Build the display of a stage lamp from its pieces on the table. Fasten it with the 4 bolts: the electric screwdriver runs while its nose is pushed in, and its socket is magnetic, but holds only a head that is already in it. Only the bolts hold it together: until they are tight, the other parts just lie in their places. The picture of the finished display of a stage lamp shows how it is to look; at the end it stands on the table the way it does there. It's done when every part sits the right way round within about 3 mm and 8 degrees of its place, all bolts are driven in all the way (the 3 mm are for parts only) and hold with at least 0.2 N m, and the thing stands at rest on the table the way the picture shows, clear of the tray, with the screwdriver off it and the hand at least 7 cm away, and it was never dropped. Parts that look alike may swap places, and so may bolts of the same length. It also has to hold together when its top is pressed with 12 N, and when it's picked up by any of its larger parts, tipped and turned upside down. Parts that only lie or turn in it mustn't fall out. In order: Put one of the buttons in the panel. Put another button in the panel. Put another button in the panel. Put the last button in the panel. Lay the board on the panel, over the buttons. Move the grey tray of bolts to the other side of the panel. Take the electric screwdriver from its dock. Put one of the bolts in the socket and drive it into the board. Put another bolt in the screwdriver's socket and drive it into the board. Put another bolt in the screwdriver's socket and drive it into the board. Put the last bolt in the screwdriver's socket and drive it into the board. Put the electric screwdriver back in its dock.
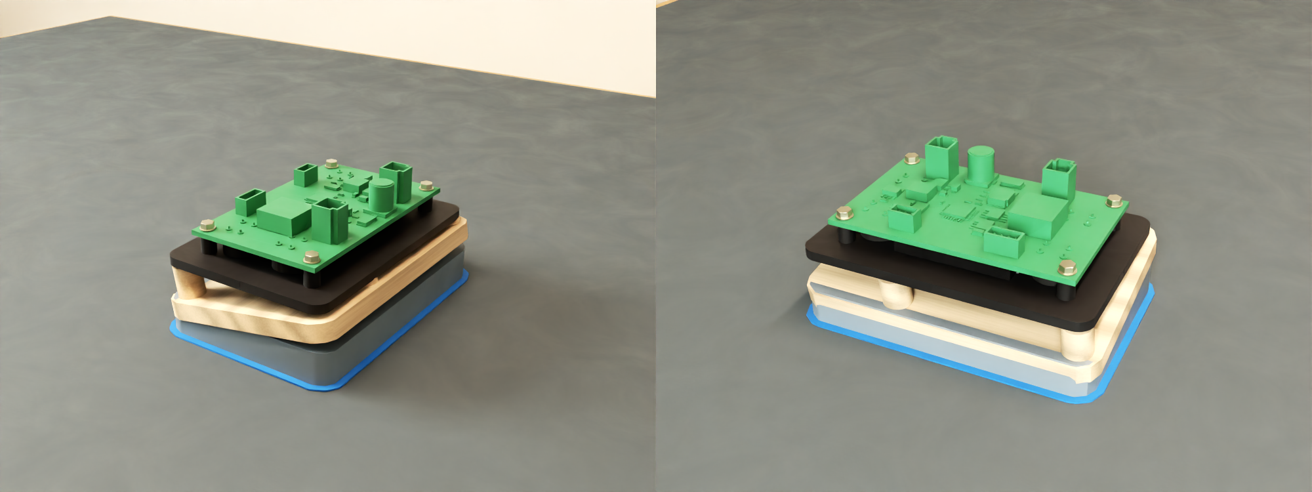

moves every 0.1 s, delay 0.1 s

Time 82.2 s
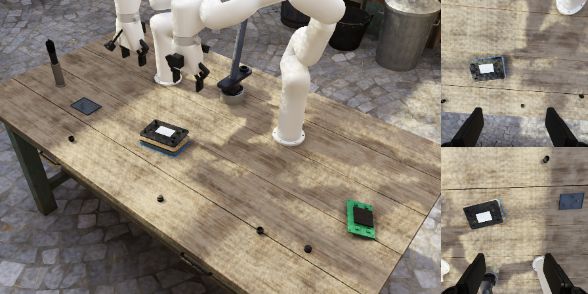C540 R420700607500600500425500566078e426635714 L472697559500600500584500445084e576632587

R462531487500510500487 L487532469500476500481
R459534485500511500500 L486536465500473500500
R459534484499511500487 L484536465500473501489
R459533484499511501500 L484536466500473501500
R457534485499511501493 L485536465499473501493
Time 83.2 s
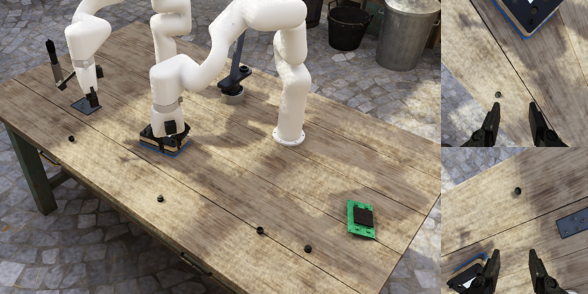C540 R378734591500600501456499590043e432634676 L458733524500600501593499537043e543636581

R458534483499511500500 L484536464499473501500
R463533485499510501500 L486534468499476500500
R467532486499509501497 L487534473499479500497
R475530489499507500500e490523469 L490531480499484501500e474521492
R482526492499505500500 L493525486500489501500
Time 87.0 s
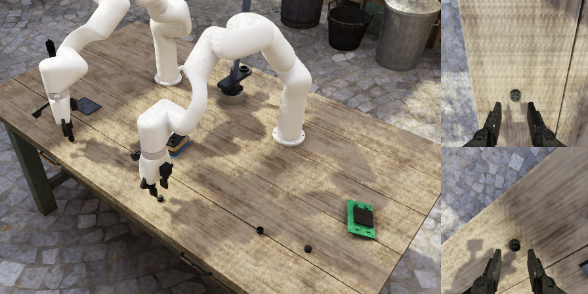C540 R355759581500600500476500597040e426652644 L449759504500600500563500578040e518653571

R501514501 L501513501
R501515501 L501514501
R501513500 L500512500
R500510500 L500508500
R499506501
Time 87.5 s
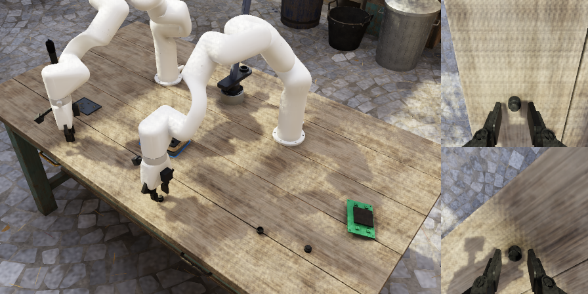C540 R355766581500600500476500597040e425654642 L449766505500600501563500578040e516655570

L500502501
hold
hold
R500500500500500500470 L500500500500500500469
hold
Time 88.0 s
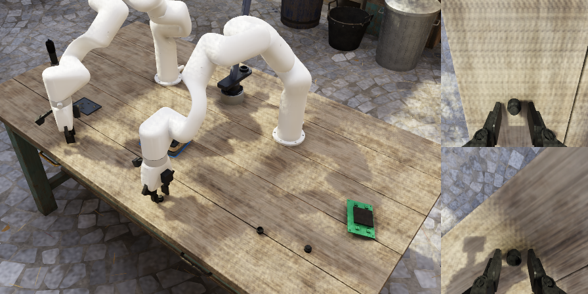C540 R355768582500600500476500597040e425655642 L449767505500600501563500578040e516655570

hold
hold
hold
hold
hold
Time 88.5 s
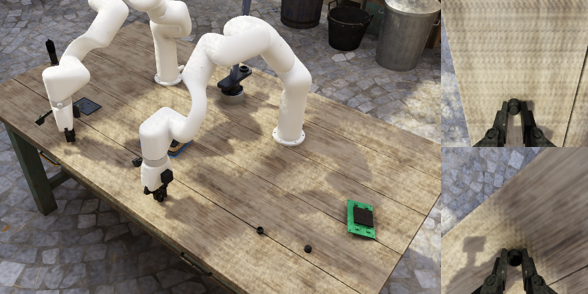C540 R355768582500600500476500597022e425655642 L449767505500600501563500578015e516655570

hold
L500500500500500500494
hold
hold
hold
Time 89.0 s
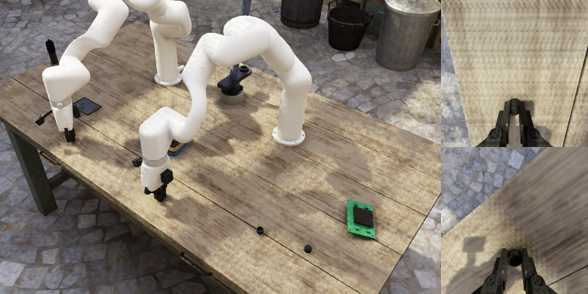C540 R355768582500600500476500597021e425655642 L449767505500600501563500578014e516655570

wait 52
R500498499
R500495499
R501490500499501500500
R504484501500503500500
R511479502500506500500
R521475501500512500500e517485513
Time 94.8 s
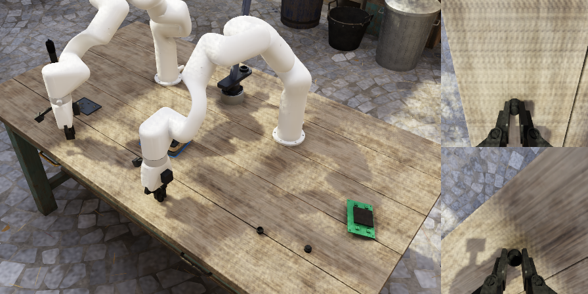C540 R355764582500600500478500598021e426653644 L449767505500600501563500578014e516655570

R529474503500518500500
R540475504501523500500
R545478505501526500500
R550481505501527499500
R550484506501528499500
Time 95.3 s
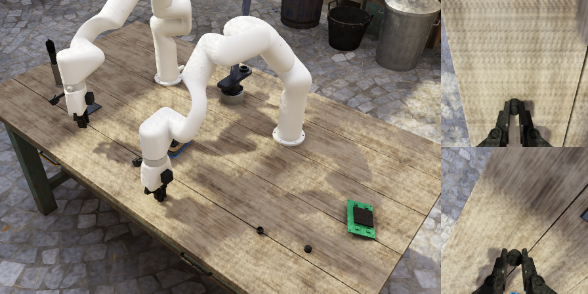C540 R373751584499600499513501599021e436643655 L449767505500600501563500578014e516655570

R551487505501529500500
R553490505501529500500
R553491505500529500500
R552493505500529500500
R554496505500529499500
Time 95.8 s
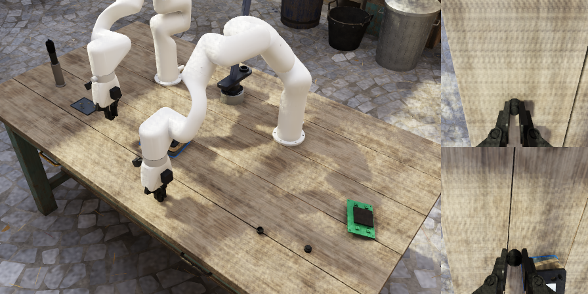C540 R399744587499600499561501580021e439635673 L449767505500600501563500578014e516655570

R553500505501528499500
R553503505500528500500
R549507505500526500500
R541511505500523499500
R532514504500518499500
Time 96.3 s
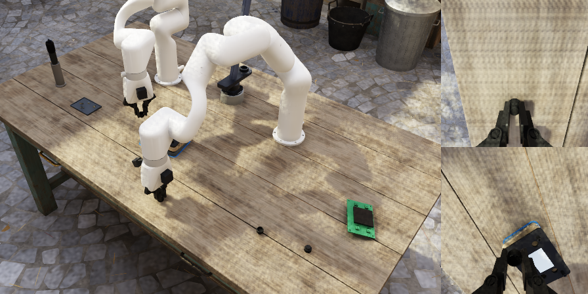C540 R427745590499600500592501540021e435633683 L449767505500600501563500578014e516655570

R519515502500511500500
R511515501500506500500
R504511501
R501507500
R500503500
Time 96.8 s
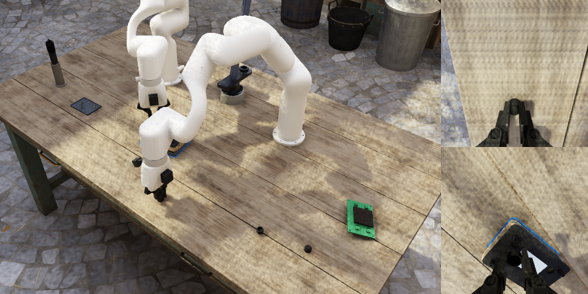C540 R437752591500600500598500522021e439633679 L449767505500600501563500578014e516655570

hold
hold
hold
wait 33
R500501500
R500503500
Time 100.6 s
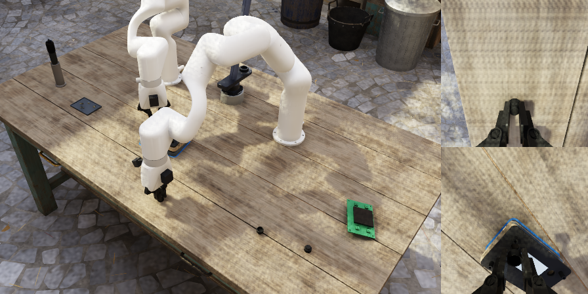C540 R437753591500600500598500522021e440633679 L449767505500600501563500578014e516655570

R500505500
R500507500
R501506500
R501505501
R500502500
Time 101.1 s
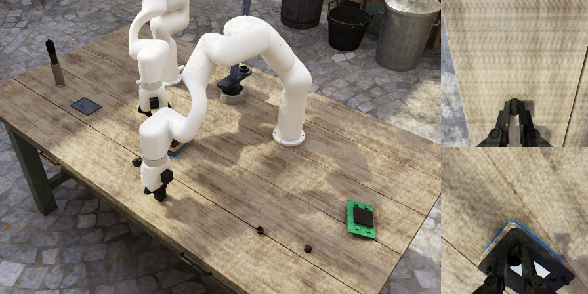C540 R437755591500600500598500522021e441634677 L449767505500600501563500578014e516655570

hold
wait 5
R500501500
hold
R500502500
hold
